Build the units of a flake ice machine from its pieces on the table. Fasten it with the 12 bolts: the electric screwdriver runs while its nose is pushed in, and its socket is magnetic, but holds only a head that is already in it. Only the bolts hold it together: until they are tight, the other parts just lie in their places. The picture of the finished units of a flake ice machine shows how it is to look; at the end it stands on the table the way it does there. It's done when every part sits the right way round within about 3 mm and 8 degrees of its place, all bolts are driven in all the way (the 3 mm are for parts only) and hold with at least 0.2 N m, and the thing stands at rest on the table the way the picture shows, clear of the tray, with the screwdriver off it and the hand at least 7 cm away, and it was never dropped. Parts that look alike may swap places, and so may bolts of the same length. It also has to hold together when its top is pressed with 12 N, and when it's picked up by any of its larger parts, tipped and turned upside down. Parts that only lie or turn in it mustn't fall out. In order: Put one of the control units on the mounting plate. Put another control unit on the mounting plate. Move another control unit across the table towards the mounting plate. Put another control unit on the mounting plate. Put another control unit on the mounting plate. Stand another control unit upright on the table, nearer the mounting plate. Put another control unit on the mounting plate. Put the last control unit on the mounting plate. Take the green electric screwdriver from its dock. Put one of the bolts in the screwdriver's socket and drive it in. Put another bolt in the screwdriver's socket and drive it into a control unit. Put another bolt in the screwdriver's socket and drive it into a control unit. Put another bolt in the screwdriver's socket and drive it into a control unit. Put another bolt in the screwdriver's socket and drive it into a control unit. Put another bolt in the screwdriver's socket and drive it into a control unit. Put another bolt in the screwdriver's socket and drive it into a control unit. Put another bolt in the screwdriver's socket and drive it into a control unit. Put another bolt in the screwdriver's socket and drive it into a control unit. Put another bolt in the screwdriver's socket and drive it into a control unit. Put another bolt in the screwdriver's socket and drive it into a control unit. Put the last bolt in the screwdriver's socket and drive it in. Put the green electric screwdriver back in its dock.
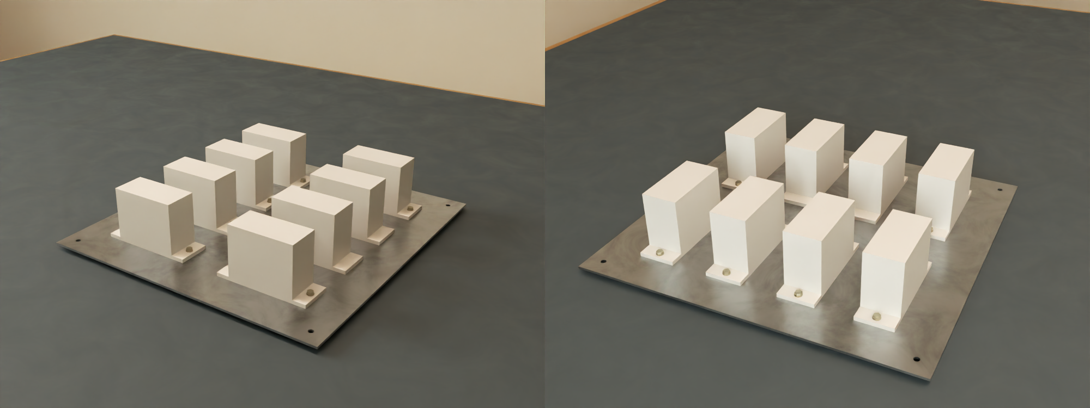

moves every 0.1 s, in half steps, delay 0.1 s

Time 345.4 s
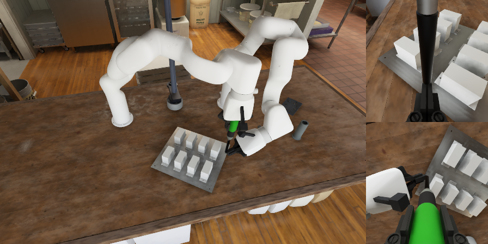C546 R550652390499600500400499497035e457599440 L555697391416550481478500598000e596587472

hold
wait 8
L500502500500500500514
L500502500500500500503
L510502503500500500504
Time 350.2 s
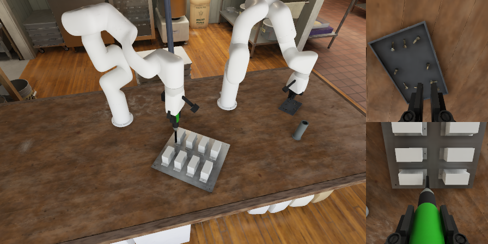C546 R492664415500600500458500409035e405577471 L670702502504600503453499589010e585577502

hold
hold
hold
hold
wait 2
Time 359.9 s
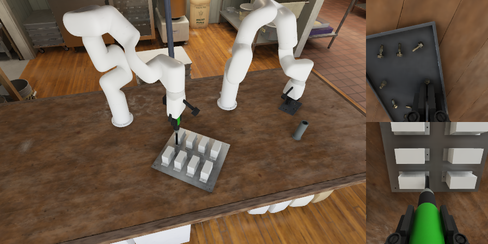C546 R493671417500600499458499409035e406576470 L669713502503600503442500581002e595580501

R499504496
R503504498
R503504500 L500496500
R500506503 L499476498
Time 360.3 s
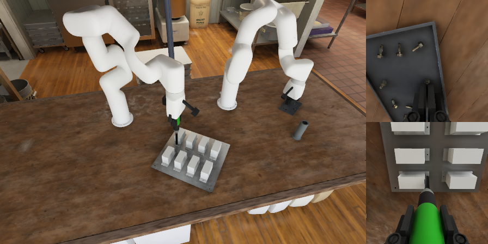C546 R493671416500600500458500409035e406576470 L669713502503600503442500581002e595580501

R498508501 L493456491
R497510500 L471456469495502506500
R497512500 L444470447492506516500
R498510501 L431482434492506519500
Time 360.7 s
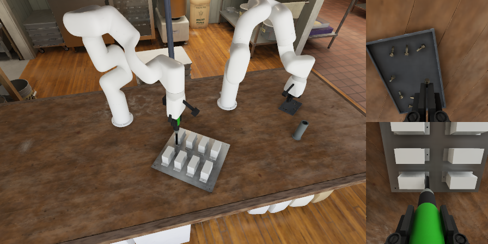C546 R493671417500600500458500409035e406576470 L666706499502600502442500581002e587578502

L428492427490506520500
R500510500 L420498423489508521500
L423496423487508523500
L425496426487506523500
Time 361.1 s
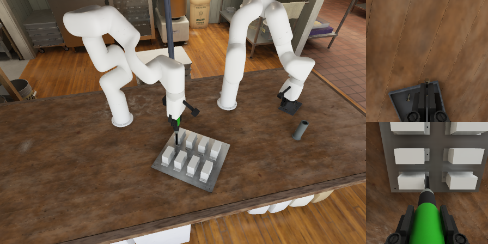C546 R493672417500600500458500409035e407576470 L650704484488599495447498585002e578576501

L427496425487508523500e487500490
R498510501 L427496425487508523500
L423496423487508523500
L420496423488508524500
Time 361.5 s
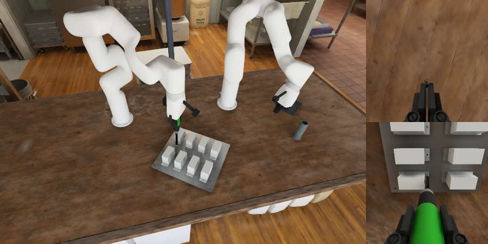C546 R493672417500600500458500409035e407576470 L634703468471595488452497588002e575576500

L420498426488508524500
R498510501 L421496424487508525500
L422494426487506525500
R498512501 L420496426487508525500
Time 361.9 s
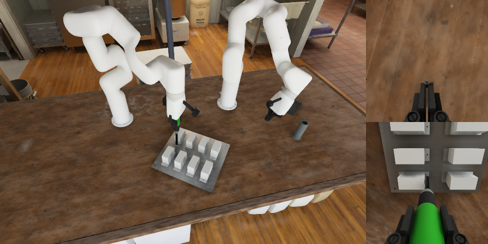C546 R493672417500600500458500409035e407576470 L617702451455587482458496591002e576576498

L421498427487508525500
R500510503 L421498424488508527500
L427496425490506526500
L425496426488508527500
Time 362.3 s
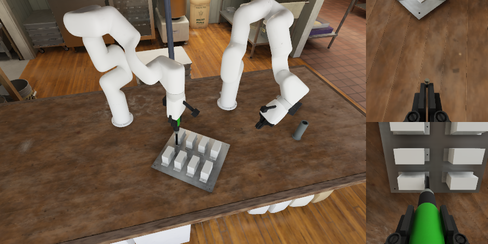C546 R493672417500600500458500409035e407576470 L600701435438575479464497593002e581577494

R498510501 L424496428488508527500
L422496426488506527500
L425496426488504527500
L425496426489506529500e554530456
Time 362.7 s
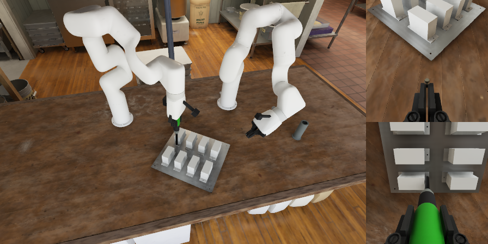C546 R493672417500600500458500409035e407576470 L583700419423560478470498595002e590580486

R498512501 L426496424491506527500
L427496425491506527500
L435496432491504525500
L442498441493502523500
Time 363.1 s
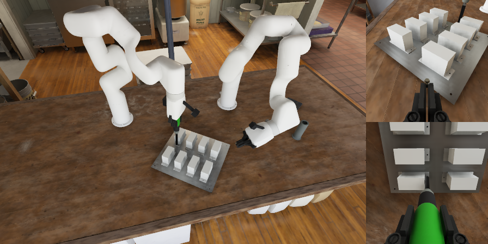C546 R493672417500600500458500409035e407576470 L567699403411541479476499597002e601588475

L449498451493502521500
L463498465495502514500
R500512500 L474498472497502510500
L485500484
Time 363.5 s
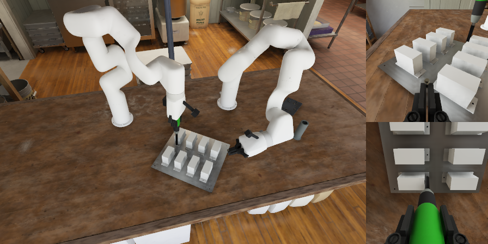C546 R493672417500600500458500409035e407576470 L556699393406527479478500598002e607595467

hold
hold
R498512501
hold
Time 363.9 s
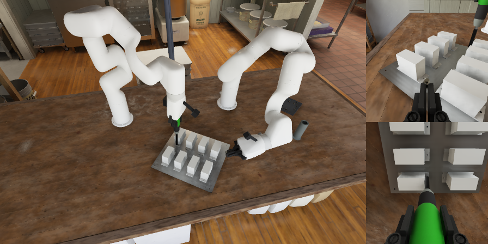C546 R493673417500600500458500409035e407576470 L554699391405525480479500598002e607597465

hold
R498512501
hold
R498514501
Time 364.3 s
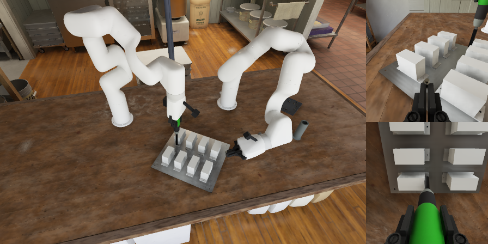C546 R493673417500600500458500409035e407576470 L554699391405525480479500598002e607597465

hold
hold
hold
hold
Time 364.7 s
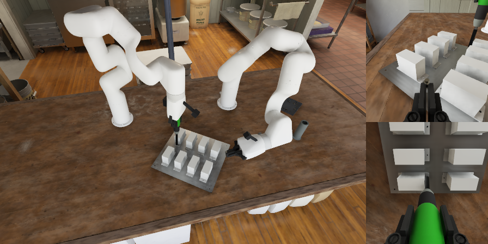C546 R493673417500600500458500409035e407576470 L554699391405525480479500598002e607597465

hold
hold
hold
hold
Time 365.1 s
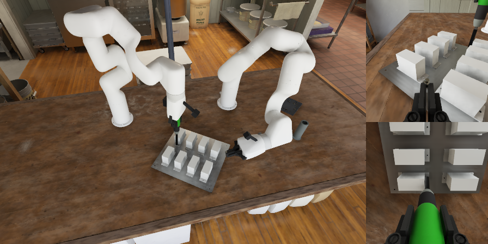C546 R493673417500600500458500409035e407576470 L554699391405525480479500598002e607597465

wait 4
R497508502
R497502502
R497494502
R498488501
R498480501
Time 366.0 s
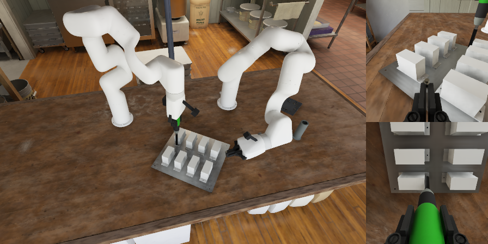C546 R493672417501600499458500409035e406576470 L554699391405525480479500598002e607597465

R500470500
R502468499
R500472500
R502478499
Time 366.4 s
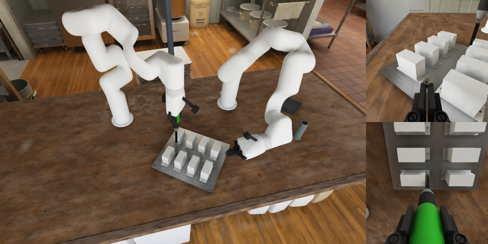C546 R492667417500600500458500409035e405576471 L554699391405525480479500598002e607597465

R502486499
R500494500
hold
hold
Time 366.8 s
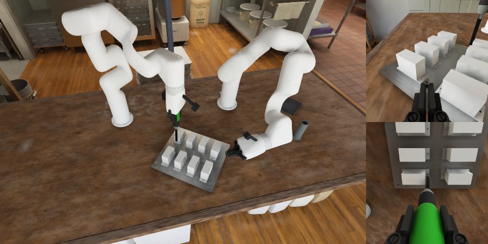C546 R493664417500600500458500409035e404577472 L554699391405525480479500598002e607597465

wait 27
R500492500
R500472500
R502446499
R502422496
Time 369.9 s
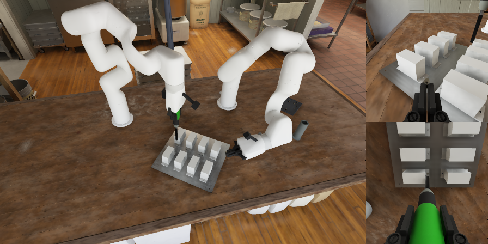C546 R493660417501600500458500409035e404577472 L554699391405525480479500598002e607597465

R508416494501504502500
R529428485500516500500
R546456477501526502500
R555482473501532502500
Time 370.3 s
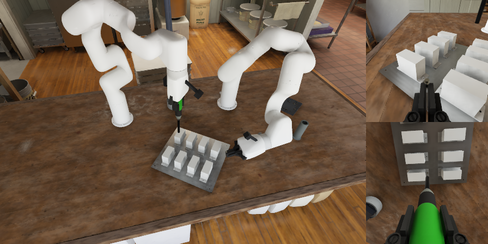C546 R497645415501600500451500413035e404577472 L554699391405525480479500598002e607597465

R559496472500534500500
R559504472500534500500
R562500469499534498500
R561502471499534498500
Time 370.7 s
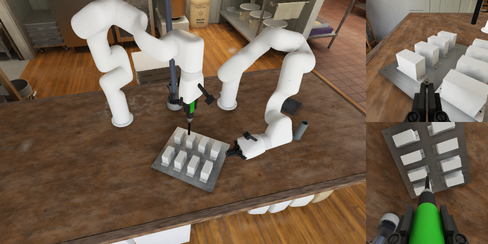C546 R510644408500600500430500429035e416576464 L554699391405525480479500598002e607597465

R560500473499532498500
R562500475500534500500
R562500472500534500500
R562502469500534500500
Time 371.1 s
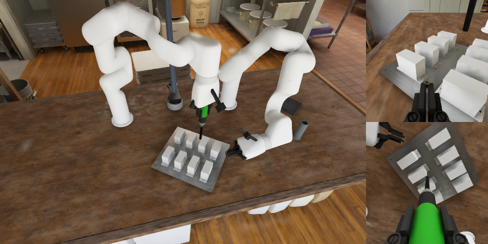C546 R523644402500600500414500449035e428579455 L554699391405525480479500598002e607597465

R561502471499534498500
R562498472499534498500
R559496475499532498500
R555498473499532498500
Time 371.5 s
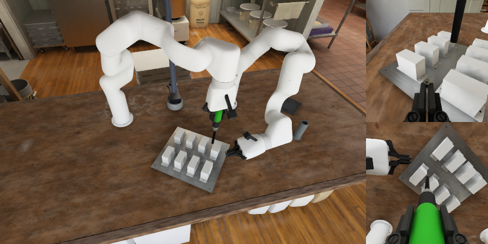C546 R536645396500600500404500472035e441585447 L554699391405525480479500598002e607597465

R552502475500530500500
R545504480500526500500
R537500482499522498500
R529498485499516498500
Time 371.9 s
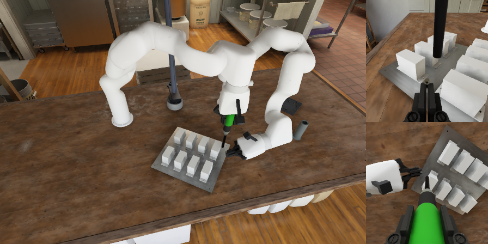C546 R547645391500600500400500494035e452594441 L554699391405525480479500598002e607597465

R521498488500510500500
R511500494500506500500
hold
hold
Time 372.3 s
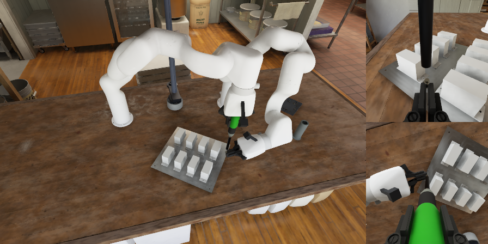C546 R551646389500600500400500501035e458600439 L554699391405525480479500598002e607597465

hold
hold
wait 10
R500500500
R500506500
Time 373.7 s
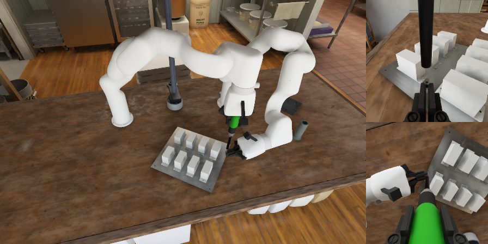C546 R551645390501600499400501501035e457599439 L554699391405525480479500598002e607597465

R498512501500498500500
R498516501
R500516500
R500514500
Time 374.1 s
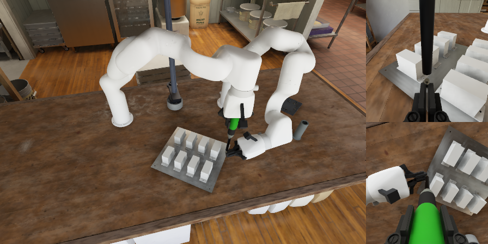C546 R550649390501600499400501500035e457599439 L554699391405525480479500598002e607597465

R498510501 L500498500
R500506500
R500504500
R500506497
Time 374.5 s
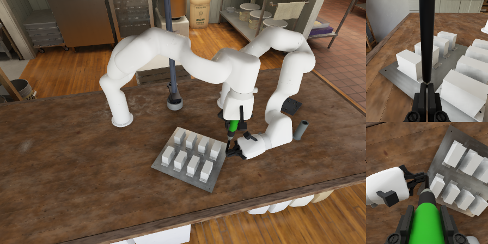C546 R550651390501600499400501500035e456598440 L554698391405525480479500598002e607597465

R502502499
R503500500
R502498503498500501500
R498498504
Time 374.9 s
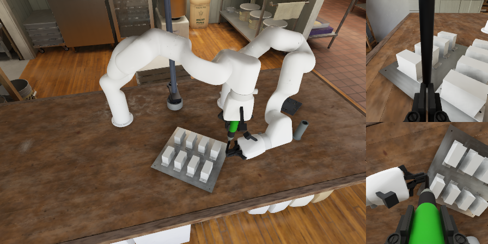C546 R551652390500600500400500500035e456598439 L554698391405525480479500598002e607597465

R496500501
R496500495
R499500496501496502500
R502500499498486501500
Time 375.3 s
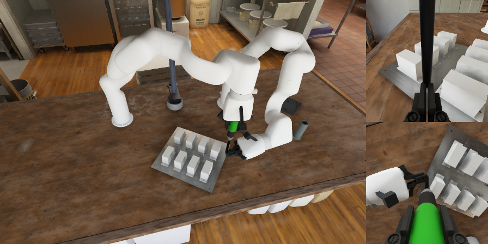C546 R550652390501600500400501499035e456598440 L554699391405525480479500598002e607597465

R501500502498488501500
R500500500498510501500
R499500498500526500500
hold
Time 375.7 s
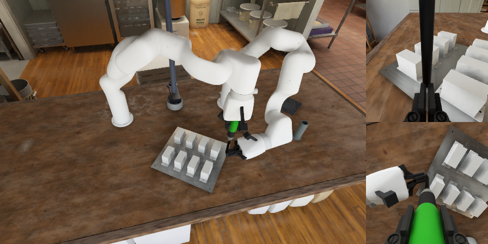C546 R551652390500600500400500500035e456598439 L554699391405525480479500598002e607597465

hold
R500500500498500501500
hold
R500500500
hold
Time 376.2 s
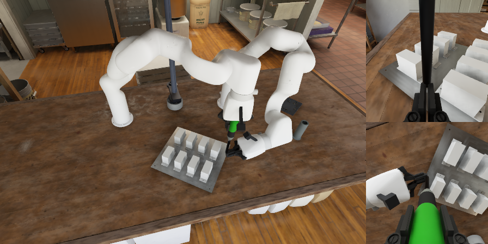C546 R551652390500600500400500505035e457598439 L554699391405525480479500598002e607597465

hold
hold
L500498500498500501500
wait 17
L500500500500500500514
L500500500500500500503
L501500502
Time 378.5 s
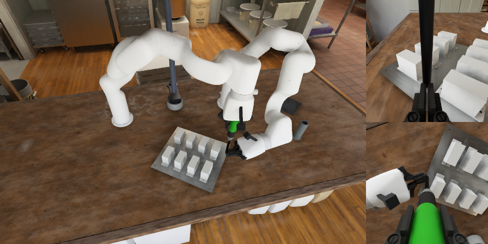C546 R551652390500600499400500505035e457598439 L554699391405525479479500598004e607597465

L516500505
L537500512503498500500
R498480501 L560490525515492496500
R497460502 L568476539531486491500
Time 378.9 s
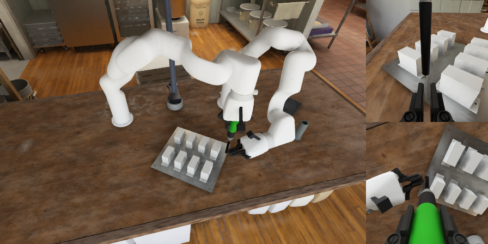C546 R551652390500600499400500505035e457598440 L559698392406525478477498597008e608597467

R490450513499490498500 L572466548545480490503
R480460526500478500500 L570466554555476490503
R473478534500472500500 L567470557557474489503
R466488534500468500500 L566478555554472488497
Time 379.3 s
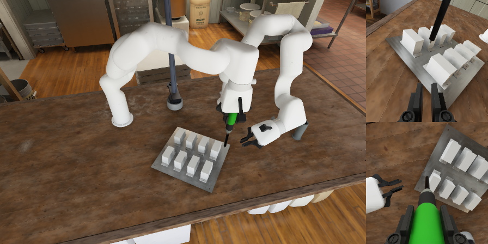C546 R547644394500600499400500494035e454596441 L574691403412541475461468586011e599586478

R465494537500466500500 L560486555551472491500
R465498540501466502500 L556490550547474492500
R465498540501466502500 L556494550544474494500
R467496539500468500500 L555496548541472494500
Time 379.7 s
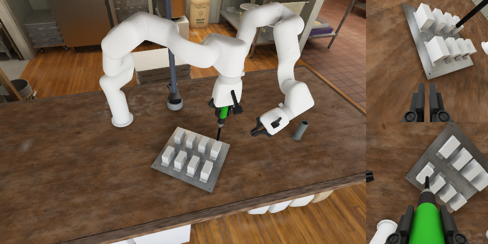C546 R540643402500600499405500469035e444587447 L587688415421555475442444559007e588580487

R467498539500466500500 L553496545537472492500
R467500539500466500500 L547496537532474493500
R467500539500466500500 L547500537534472494500
R468496540500466500500 L545498536532472495500
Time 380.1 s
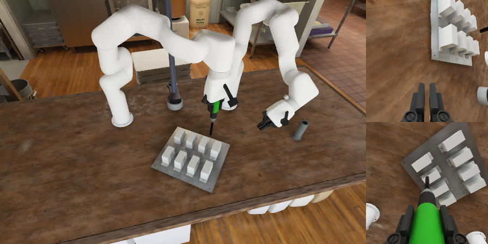C546 R532643410501600499416500446035e435582452 L599688424429566475430434528007e582578493

R468498537501468502500 L545498536532472495500
R468498540501468502500 L549500538531470494500
R466498541500466500500 L551500539531468494500
R467496539500466500500 L546500540528466494500
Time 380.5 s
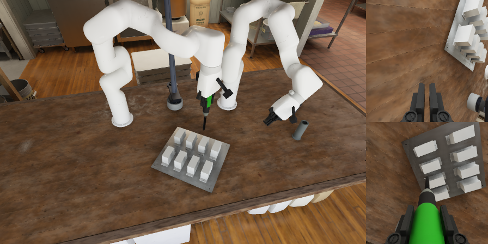C546 R525643419501600500432500427035e427578458 L609687433437574476425434496007e579577496

R465502540501466502500 L552500544529464492500
R465506540501466502500 L552502544532462495500
R473532531500474500500 L552502544532460495500
R485562519500484500500 L558500549532456493500
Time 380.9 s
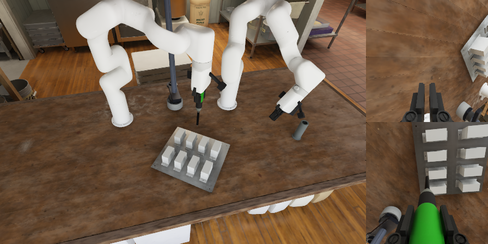C546 R518644427501600500453500412035e419577464 L620688442446581478429442460007e577576498

R490580510501492502500 L560500552531452491500
R497568502 L560502555531448494500
R500552500 L563504555531446494500
R499542498 L570506557531442491500
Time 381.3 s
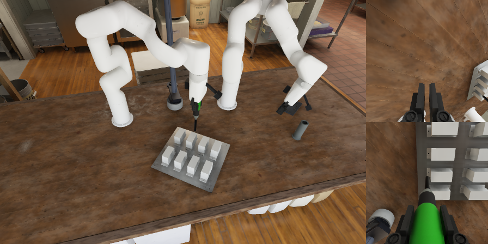C546 R516660429500600500458500409035e418576465 L633688454458588480449458425007e575576500

R500524500 L572506560531438491500
L569504560529440492500
L576504562527436492500
L573506562523434490500
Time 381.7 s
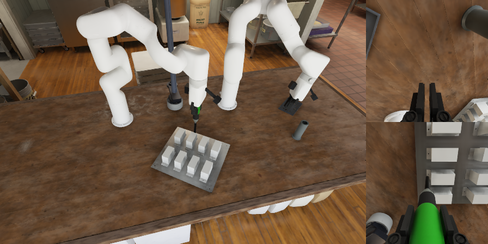C546 R516664429501600500458500409035e419577465 L649689467472595484488480403007e577576501

L572512560523434490500
L575518561523432490500
L571526559520434490500
L567526557514438489500
